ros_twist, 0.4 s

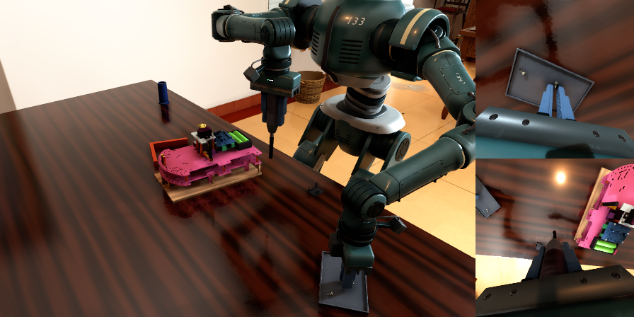R 432 81 244, 0 0 -100, 34 -94 0, 31. L 515 412 21, 0 0 -100, 66 76 0, 9. Base. Camera 1024 696 634, -53 -68 -51, -79 62 0

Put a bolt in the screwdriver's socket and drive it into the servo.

right_twist: {linear: {x: 0.000, y: 0.000, z: 0.000}, angular: {x: 0.00, y: 0.00, z: 0.00}}
right_gripper: {position: 0.000}
left_twist: {linear: {x: 0.000, y: 0.000, z: -0.013}, angular: {x: 0.00, y: 0.00, z: 0.00}}
left_gripper: {position: 0.010}
cmd_vel: {linear: {x: 0.000, y: 0.000}, angular: {z: 0.000}}
